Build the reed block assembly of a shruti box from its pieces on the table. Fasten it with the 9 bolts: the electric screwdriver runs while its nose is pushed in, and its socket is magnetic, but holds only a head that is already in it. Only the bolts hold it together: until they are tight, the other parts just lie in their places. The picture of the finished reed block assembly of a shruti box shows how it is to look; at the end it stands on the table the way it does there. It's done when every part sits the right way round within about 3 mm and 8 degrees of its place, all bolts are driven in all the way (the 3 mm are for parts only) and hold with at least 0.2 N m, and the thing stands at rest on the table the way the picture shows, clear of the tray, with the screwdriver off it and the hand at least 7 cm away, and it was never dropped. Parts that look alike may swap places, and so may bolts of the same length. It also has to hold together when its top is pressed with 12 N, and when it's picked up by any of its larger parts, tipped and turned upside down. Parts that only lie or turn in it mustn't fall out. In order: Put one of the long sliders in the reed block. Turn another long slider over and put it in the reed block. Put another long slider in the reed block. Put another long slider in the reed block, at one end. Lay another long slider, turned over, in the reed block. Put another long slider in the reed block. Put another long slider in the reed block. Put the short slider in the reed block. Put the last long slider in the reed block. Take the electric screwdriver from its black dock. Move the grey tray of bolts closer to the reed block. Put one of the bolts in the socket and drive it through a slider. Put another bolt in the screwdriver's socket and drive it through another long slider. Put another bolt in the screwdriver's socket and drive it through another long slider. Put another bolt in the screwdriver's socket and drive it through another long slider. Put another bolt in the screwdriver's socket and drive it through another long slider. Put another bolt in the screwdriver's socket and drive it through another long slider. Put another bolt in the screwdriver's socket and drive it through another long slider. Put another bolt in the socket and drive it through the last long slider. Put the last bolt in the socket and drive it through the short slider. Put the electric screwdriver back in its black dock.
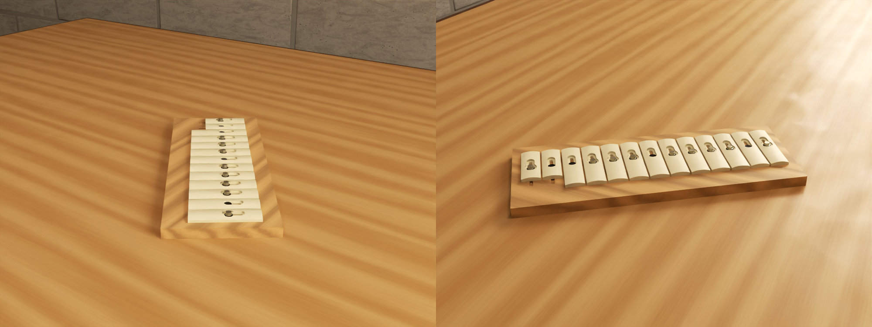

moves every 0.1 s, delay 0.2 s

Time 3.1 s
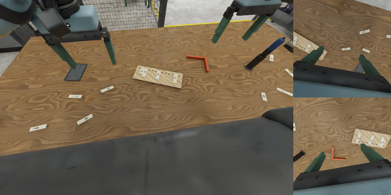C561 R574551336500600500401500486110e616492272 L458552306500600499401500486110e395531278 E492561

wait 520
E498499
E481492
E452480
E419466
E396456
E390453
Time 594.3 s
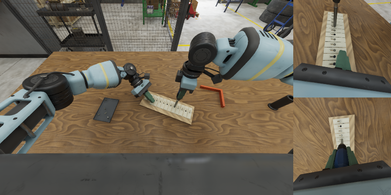C555 R539592316500600501472501404029e609538284 L509619323563563455442500419000e424560295 E500555

R500505499
hold
hold
hold
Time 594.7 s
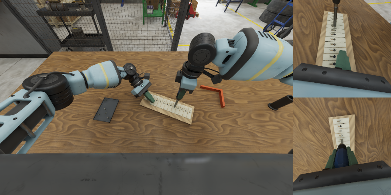C555 R539592316500600501472501404029e609538284 L509619323563563455442500419000e424560295 E500555

hold
hold
Re499526500
R500505500
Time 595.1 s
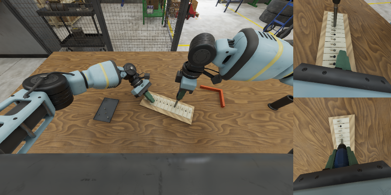C555 R539592316500600501472501404029e609538284 L509619323563563455442500419000e424560295 E500555

hold
hold
hold
hold
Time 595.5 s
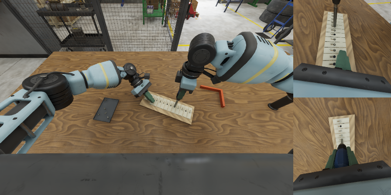C555 R539592316500600501472501404029e608544284 L509619323563563455442500419000e424560295 E500555

R500505499
hold
hold
R500505500
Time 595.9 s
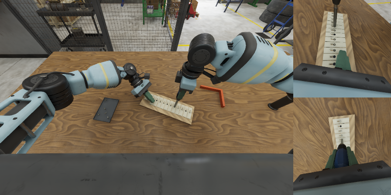C555 R539592316500600501472501404029e608544284 L509619323563563455442500419000e424560295 E500555

hold
hold
hold
R500505499
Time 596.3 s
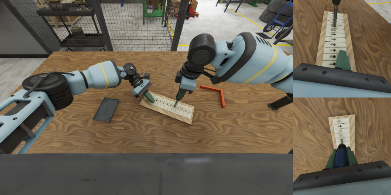C555 R539593316500600501472501404029e608544284 L509619323563563455442500419000e424560295 E500555

hold
hold
R501505500
hold
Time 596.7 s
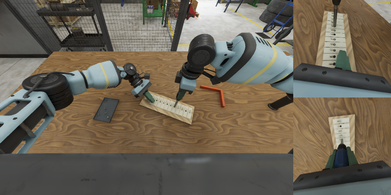C555 R539593316500600501472501404029e608544284 L509619323563563455442500419000e424560295 E500555

hold
hold
R500505499
hold
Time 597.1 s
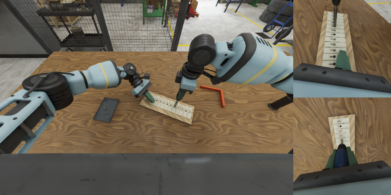C555 R539593316500600501472501404029e609544284 L509619323563563455442500419000e424560295 E500555

hold
R500505500
hold
hold
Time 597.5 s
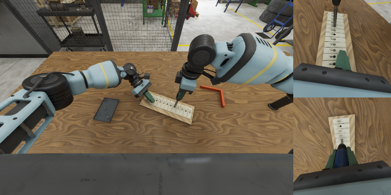C555 R539593316500600501472501404029e608544284 L509619323563563455442500419000e424560295 E500555

hold
R500505499
hold
hold
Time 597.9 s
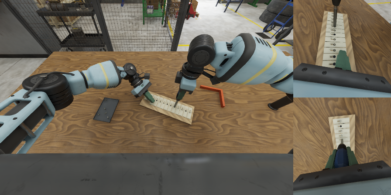C555 R539593316500600501472501404029e608544284 L509619323563563455442500419000e424560295 E500555

hold
hold
hold
hold
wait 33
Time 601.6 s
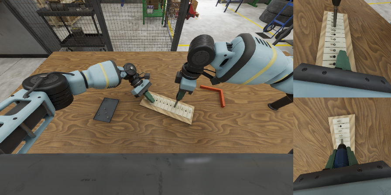C555 R539593316500600501472501404029e608544284 L509619323563563455442500419000e424560295 E500555

hold
hold
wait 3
R501497500
R501485500
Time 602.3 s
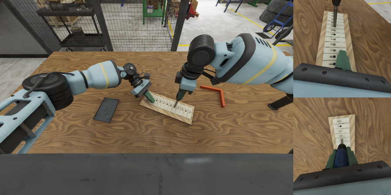C555 R539593316500600501472501404029e608544284 L509619323563563455442500419000e424560295 E500555

R499474500
R495466501
R488464503 L498495500500499501500
R480462505e480478511 L495484499501496502507
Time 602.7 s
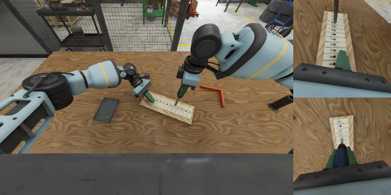C555 R538585316500600500472500404029e608542284 L509619323563563455442500419000e423560295 E500555

R474463504 L490480501502487504500
R470464503e474468511 L484488501503475506500
R469468502 L480494500503468508500
R469468503e470472507 L478494501503467508500e464458490
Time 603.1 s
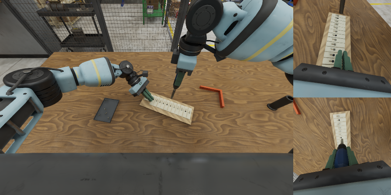C555 R527567318500600500472500404029e597529290 L504614323567568470460499408004e411552293 E500555

R470471503e472468504 L478494502502469508500
R478480503 L480498500500472508500
R484488502 L482498499499475507500
R488492501 L483500498498477507504
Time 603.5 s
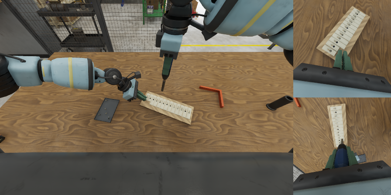C555 R516559320500600500472500404029e587522293 L496614325565576501501500400004e401540291 E500555

R493491501 L487496500499483505500e532448497
Re498496498 L491498500499489503500
R500499500 L493500500498492503500e514483497
L495497501499493502500e506490498
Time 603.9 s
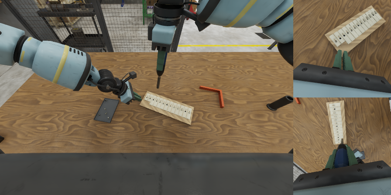C555 R511553319500600499472499404029e581516293 L489611323555582518532499405006e412509289 E500555

L495501499499493502500e502496499
L495501499499493502500e500498499
L496499500499493502500e494501499
L495499500499492502500e487508499
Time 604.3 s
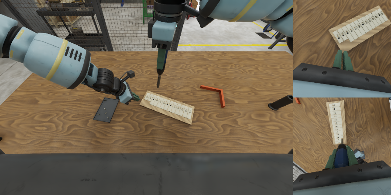C555 R511553320500600500472500404029e581515292 L487610323551583521540499408006e414506288 E500555

L494500500499492502500
L494500500500493502500
L489499499498486503500
L480499497495474505500e474521497
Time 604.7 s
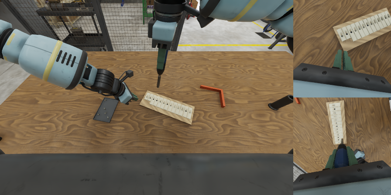C555 R511552320500600500472500404029e582515292 L485610323546585526550499414006e409508288 E500555

L472498496493465507503e469530496
L467500494492461507500e473532496
L465502492490459506500
L465502492489458505500
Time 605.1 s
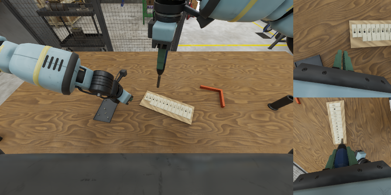C555 R511553320500600500472500404029e582515292 L475610322525591533581499442006e399517286 E500555

L466504490488458503504
L467505490488458501500
L468505490488459499500e488503493
L468504491488458497500
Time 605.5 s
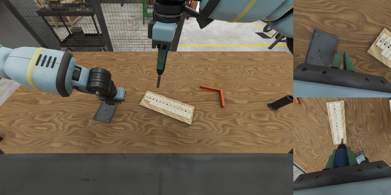C555 R511553320500600500472500404029e581515292 L459611318500597525600499502010e393523285 E500555

L470505492489458495500e481506487
Re500498500 L474507492490459493500
L481510494493468494505e483510489
L489514498497484497500
